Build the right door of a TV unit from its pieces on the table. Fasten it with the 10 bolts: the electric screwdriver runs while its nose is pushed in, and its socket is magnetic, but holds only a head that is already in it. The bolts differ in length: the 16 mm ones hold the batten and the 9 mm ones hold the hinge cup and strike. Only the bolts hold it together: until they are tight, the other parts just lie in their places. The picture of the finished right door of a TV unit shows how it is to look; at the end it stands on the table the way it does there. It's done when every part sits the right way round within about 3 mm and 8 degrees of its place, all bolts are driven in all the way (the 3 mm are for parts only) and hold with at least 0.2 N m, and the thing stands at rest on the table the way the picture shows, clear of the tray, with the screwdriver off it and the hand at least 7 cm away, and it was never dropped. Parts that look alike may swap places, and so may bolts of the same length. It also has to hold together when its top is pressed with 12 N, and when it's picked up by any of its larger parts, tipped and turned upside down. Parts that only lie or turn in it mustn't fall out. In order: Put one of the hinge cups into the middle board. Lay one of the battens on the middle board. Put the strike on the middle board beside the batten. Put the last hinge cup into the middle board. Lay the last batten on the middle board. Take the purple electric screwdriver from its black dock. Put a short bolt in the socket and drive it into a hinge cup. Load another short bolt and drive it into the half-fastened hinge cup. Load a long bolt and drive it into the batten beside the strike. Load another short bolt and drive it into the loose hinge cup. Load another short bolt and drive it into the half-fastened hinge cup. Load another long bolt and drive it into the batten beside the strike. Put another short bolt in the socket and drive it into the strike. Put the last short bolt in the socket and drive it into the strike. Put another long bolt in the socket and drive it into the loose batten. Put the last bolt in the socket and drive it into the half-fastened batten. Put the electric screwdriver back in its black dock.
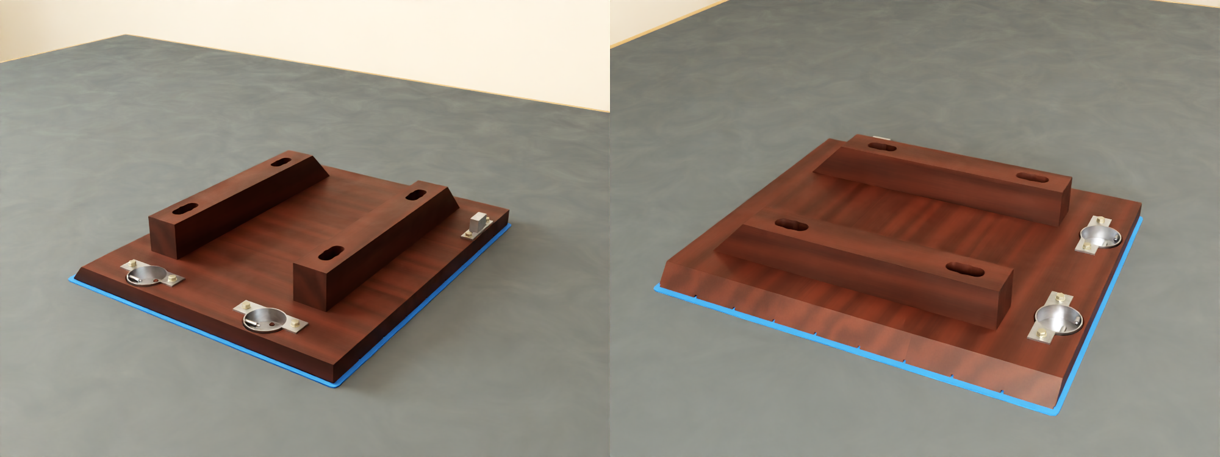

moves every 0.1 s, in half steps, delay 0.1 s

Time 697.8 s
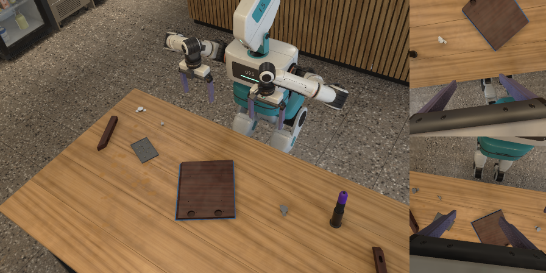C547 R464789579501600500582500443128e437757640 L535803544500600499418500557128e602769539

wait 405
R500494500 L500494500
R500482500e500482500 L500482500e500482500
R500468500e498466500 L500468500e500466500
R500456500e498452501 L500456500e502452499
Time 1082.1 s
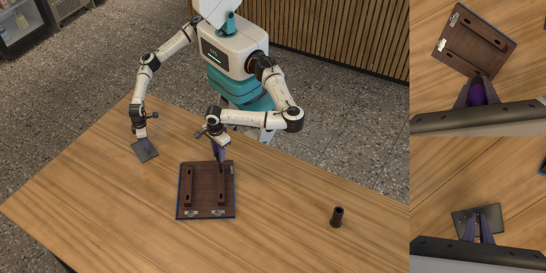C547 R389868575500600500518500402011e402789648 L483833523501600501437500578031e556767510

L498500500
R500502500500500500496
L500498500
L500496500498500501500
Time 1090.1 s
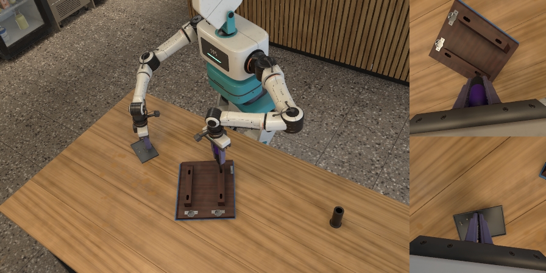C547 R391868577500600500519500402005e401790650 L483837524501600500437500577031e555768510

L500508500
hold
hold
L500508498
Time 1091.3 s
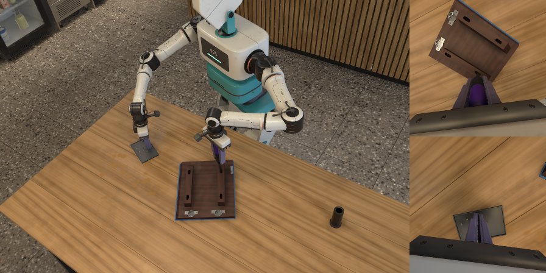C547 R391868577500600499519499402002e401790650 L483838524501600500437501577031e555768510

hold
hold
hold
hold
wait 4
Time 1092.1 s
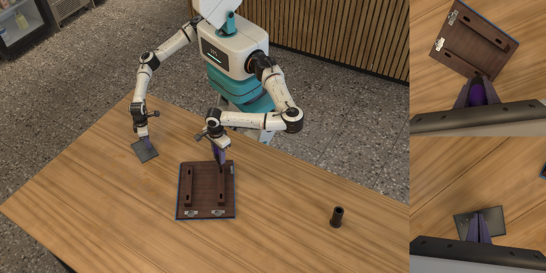C547 R391868577500600499519499402002e401790650 L483838524501600500437501577031e555768510

hold
hold
hold
hold
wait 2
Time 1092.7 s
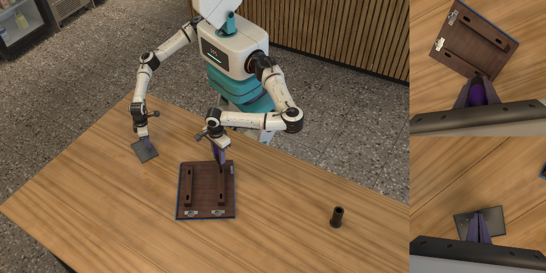C547 R391868577500600499519499402002e401790650 L483838524501600500437501577031e555768510

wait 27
R500494500 L500504498
R498476500 L500490498
R501458502497504495500 L500472498
R513452515485514484500 L500452498
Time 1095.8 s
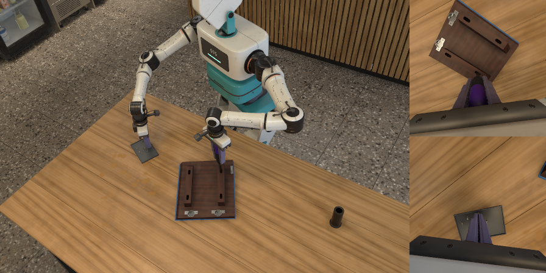C547 R391865577500600500519500402002e400789651 L483836524501600500437500577031e556768510

R522454530475524475500 L494438507
R530464538471530466500 L478442530
R536474540471532460500 L461452552e443478490
R535476541471534458500e503528614 L451464566
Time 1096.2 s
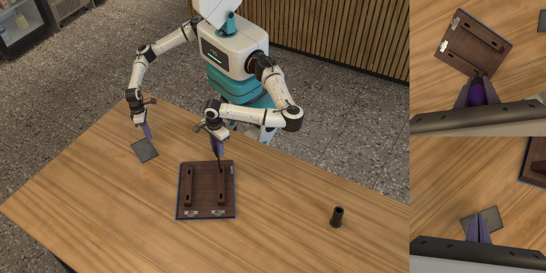C547 R395855583515597483501482402002e394789668 L481825526500600500437500577031e553765509

R533474543472532456500 L447474576
R532474545474530453500 L448478580e413486502
R530470544477528451500 L447474584
R530470544479526450500 L445478581502500500500
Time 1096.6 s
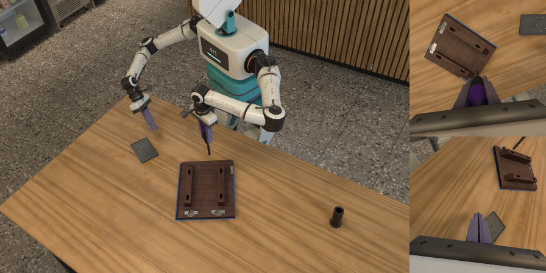C547 R402849592538582457469468411002e396795693 L469819542500600499437501577031e535761508

R528468544479524450500 L444480579
R528468546480520448500 L444482577
R529468548480518446500 L444480577e414480533
R528468548483516444500 L442478577
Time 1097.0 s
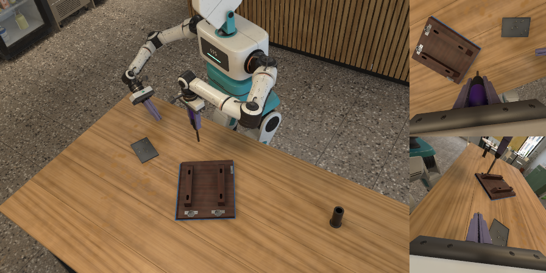C547 R408841604556552436439474425002e405798715 L455814562501600500437501577031e509757515

R530470544485512443500 L440478576
R536474538487508445500 L442478577
R536478521489506454500 L444478577
R534490496494504474500 L444478577
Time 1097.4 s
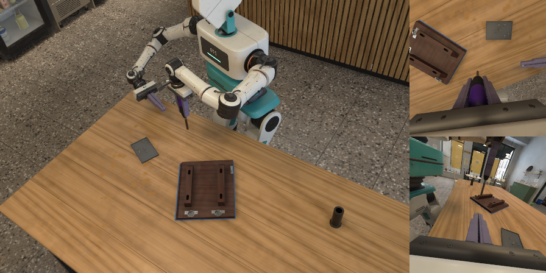C547 R414836612564523427426493433002e410800722 L444810576501600500437501577031e495754523

R528500480498500491500 L441476574
R516502485 L443474575
L449476576
R500500500 L450480572
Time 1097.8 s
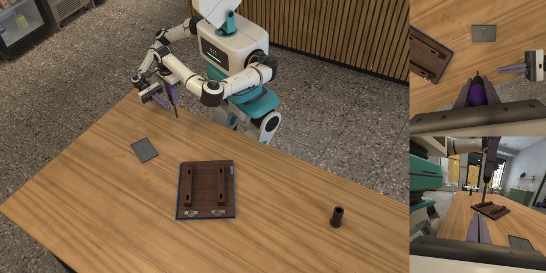C547 R420835610566513426425500434002e412803721 L430804595501600500437501577031e477749542

L451490564
L461502550
L473508535
L488504516
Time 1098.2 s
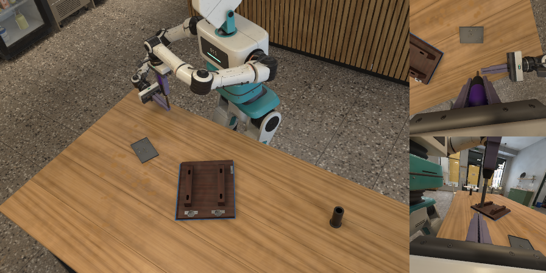C547 R420835610566513426425500434002e412803721 L421803607501600500437501577031e471748553

L497500503
hold
hold
hold
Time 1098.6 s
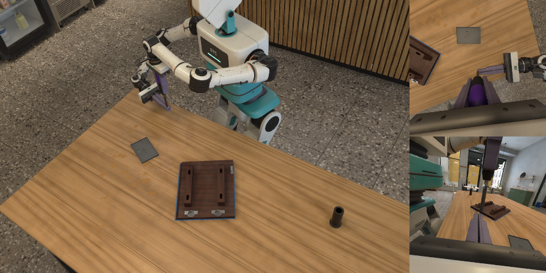C547 R420835610566513426425500434002e412803721 L419804609500600500437500577031e470748555

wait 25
L502498500
L505498505
L506500508
L505502505
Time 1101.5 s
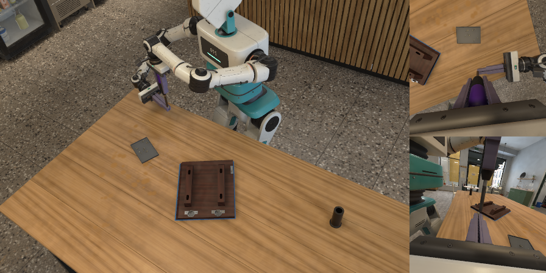C547 R420835610566513426425500434002e412803721 L420804610500600500437500577031e470748555

R500498500 L503506503
L500506500
L500506500
L500508500
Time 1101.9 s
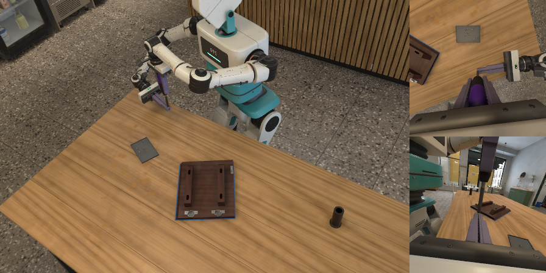C547 R420835610566514426425500434002e412803722 L420805611500600500437500577031e470749555

L500510502
L500514500
L500514500
hold
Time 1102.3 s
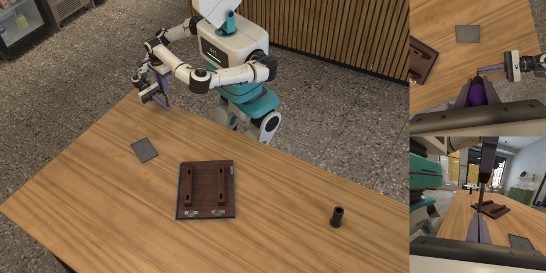C547 R419835611565515426425500434002e412803722 L420807611500600500437500577031e469749555

hold
hold
L498508501
hold
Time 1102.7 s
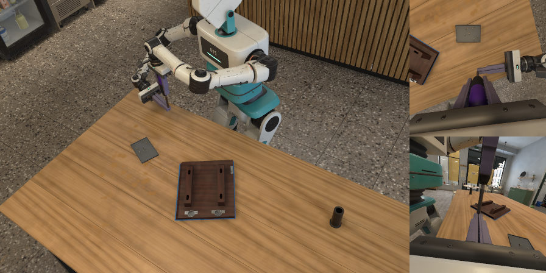C547 R419835610565514426425500434002e412803722 L420807611501600500437500577031e469750555

L500506502
L500498500
L500494500
L500498502
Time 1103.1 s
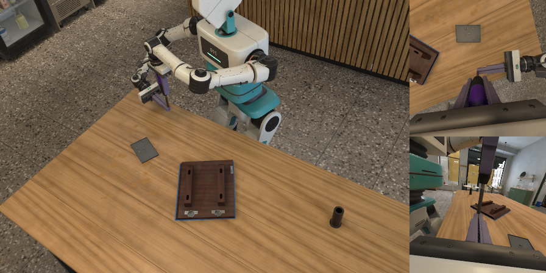C547 R419835610566514426425500434002e412803722 L420806611501600500437500577031e469750555

L500502502
hold
hold
hold
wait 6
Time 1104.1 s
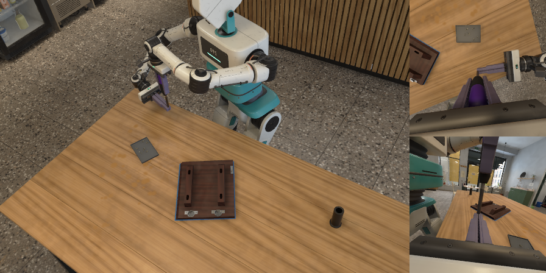C547 R419835610566514426425500434002e412803722 L420806611500600500437500577031e469749555

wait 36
R502500500498500500515
hold
R500498500
hold
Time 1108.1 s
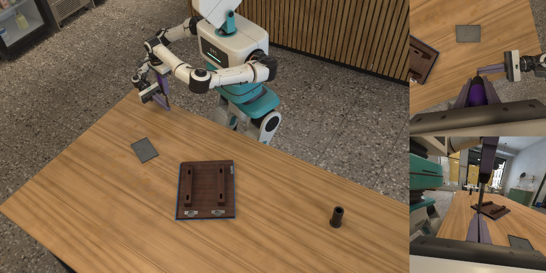C547 R420835611566513426425500434002e412803722 L420806611501600500437500577031e469749555

hold
hold
R496502507 L500488500
R482498522 L500466500
